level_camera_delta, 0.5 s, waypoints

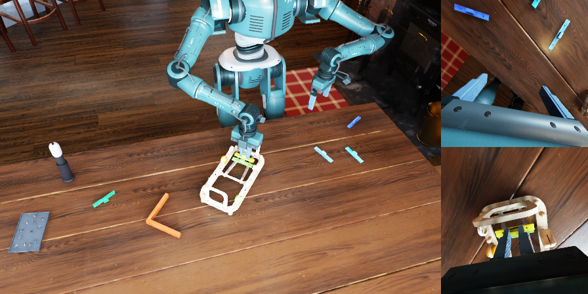R 120 1011 929, 0 100 0, 89 0 -46, 17. L 438 922 1168, 0 100 0, -67 0 -74, 110. Base. Camera 1074, 2 72 69, 100 -2 0

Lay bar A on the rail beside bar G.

R500507500500500500483 B500500500
